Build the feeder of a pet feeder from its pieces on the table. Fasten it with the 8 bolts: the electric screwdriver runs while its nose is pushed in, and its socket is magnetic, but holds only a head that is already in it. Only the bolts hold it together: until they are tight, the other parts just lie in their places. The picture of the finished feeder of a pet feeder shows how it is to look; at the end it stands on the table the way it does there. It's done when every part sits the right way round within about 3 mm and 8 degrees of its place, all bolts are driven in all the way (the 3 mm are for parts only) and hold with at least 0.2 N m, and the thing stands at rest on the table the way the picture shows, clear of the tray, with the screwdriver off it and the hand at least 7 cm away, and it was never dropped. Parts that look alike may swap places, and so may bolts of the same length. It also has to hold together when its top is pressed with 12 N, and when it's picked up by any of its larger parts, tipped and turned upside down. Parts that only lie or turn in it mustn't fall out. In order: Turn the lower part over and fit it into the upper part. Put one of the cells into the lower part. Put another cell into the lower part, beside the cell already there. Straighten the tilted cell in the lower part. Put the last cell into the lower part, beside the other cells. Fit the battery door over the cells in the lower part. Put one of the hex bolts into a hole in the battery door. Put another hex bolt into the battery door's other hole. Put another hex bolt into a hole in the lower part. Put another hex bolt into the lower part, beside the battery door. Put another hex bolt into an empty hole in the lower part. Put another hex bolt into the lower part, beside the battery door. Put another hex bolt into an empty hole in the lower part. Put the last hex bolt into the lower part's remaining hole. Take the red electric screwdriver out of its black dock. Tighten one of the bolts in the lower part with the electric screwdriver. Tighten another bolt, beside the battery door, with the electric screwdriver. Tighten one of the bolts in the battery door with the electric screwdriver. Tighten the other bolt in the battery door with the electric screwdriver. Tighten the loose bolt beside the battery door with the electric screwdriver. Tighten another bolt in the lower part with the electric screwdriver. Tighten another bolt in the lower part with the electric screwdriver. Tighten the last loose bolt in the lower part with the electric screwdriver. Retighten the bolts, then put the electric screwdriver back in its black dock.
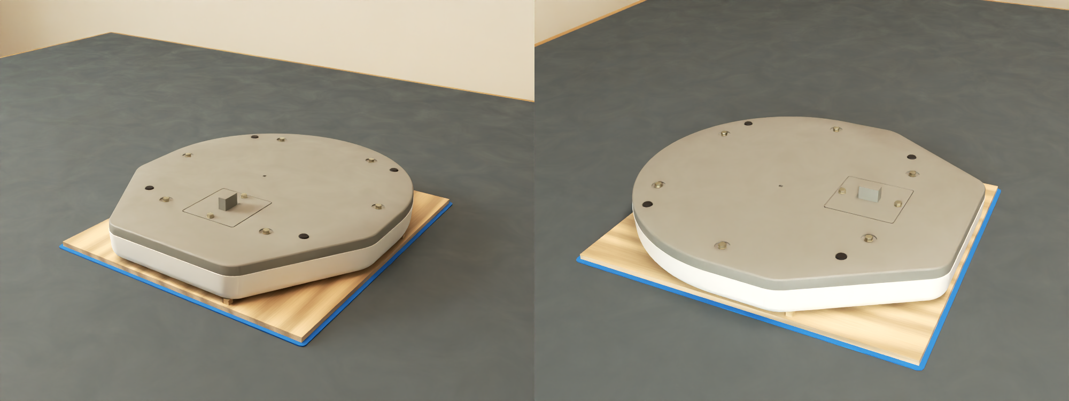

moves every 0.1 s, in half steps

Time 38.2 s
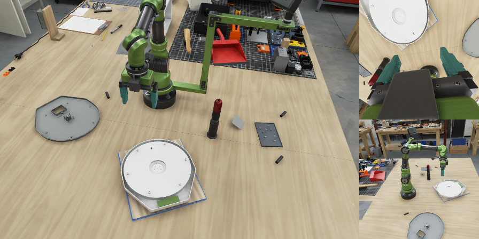C545 R473655425500600500402500519094e483594502

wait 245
R497500500500502500500
R490500500500506500500
R474502500500512500500
R452506501500526500500
R428510500500538500497
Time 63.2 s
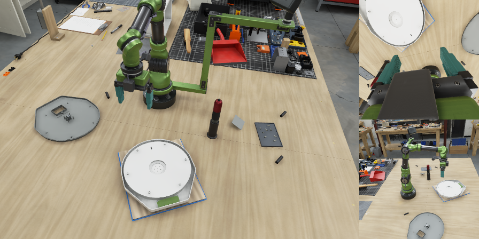C545 R467656425500600500404500529094e482594501

R409514500500548500500
R400518504500552500496
R399522513500554500507
R400524517500552500500
R404526522498552501500
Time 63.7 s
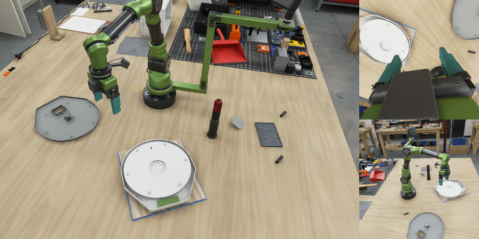C545 R444660427501600500425500566090e477595496

R406528528498552501500
R406532533501550502500
R405534539501548502496
R409534544500548500500
R413536548498546501495
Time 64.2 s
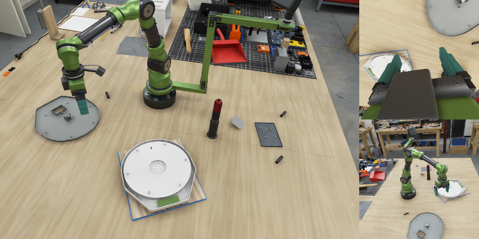C545 R416670438500600500468500595090e470598491

R415536551498546501505
R418538557500546500500
R420540560500546500500
R423542563501544502500
R427542568501544502500
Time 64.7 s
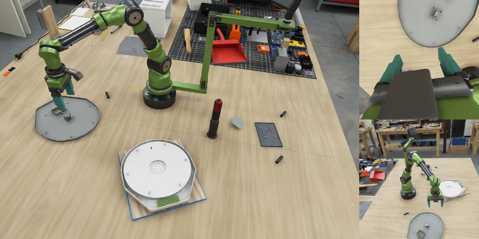C545 R394680454500600500511500599085e460602487

R431542570500544500497
R436542573498542501507
R443544575500542503500
R448546576501540502500
R454548574500538500505
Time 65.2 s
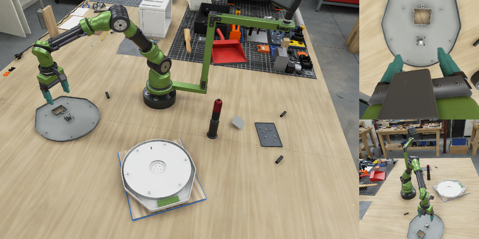C545 R377692474500600500549500587082e449608486

R459544567500534500500
R468538555500528500500
R478524536500518500500
R488512520501510502500
hold
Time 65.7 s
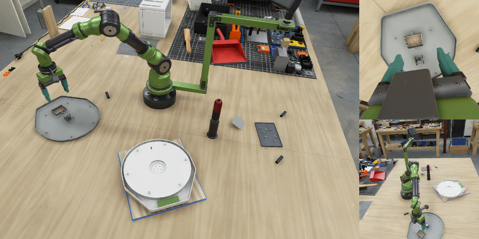C545 R370701487500600500568500574080e441612487

R498502501500500500500
R500500500
hold
hold
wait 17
R499502498
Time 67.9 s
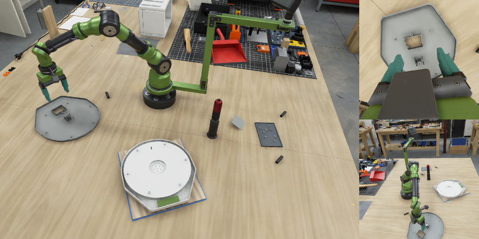C545 R370701487500600500568500574080e441612487

R497508497
R496518498500498500496
R495534497500496500500
R494548492500496500493
R492554491500496500500
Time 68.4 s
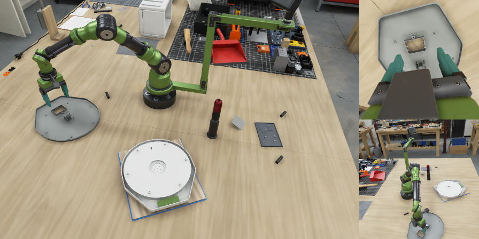C545 R369708486500600500566500575080e438616486

R491554492500496500500
R492550494498496501500
R496542495
R499532496
R499524498
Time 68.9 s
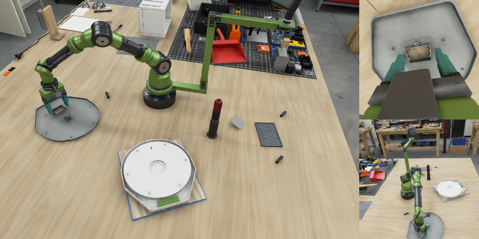C545 R367721484500600500564500577073e433621484

R499516498
R500508500500500500503
R500504500
R500502500500500500460
R500500500500500500460
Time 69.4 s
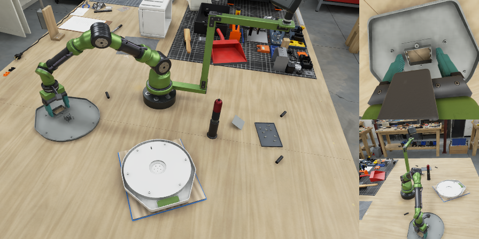C545 R367723484500600500564500577076e432623484

R502500499500500500460
R500500500500500500460
R500500500500500500460
R500500500500500500460
R500500500500500500490
R500500500500500500490
R500500500500500500490
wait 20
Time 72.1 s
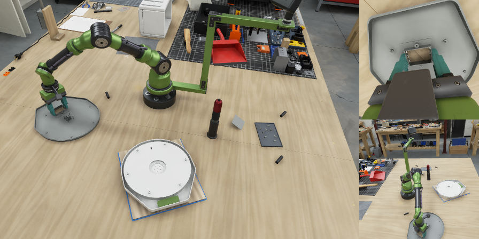C545 R367723484500600500564500577056e432623484

hold
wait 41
R500496500
R500490500
R500478500
R500466497500498500500
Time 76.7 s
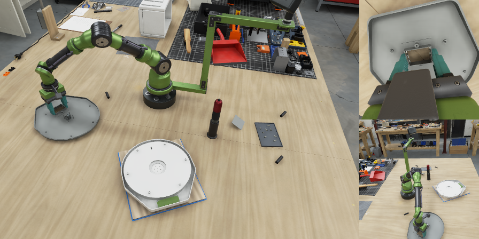C545 R367721484500600500564500577056e433622484

R502456493500494500500
R507454484500490500500
R514456463500478500500
R524464441499464498500
R535468420499454498500
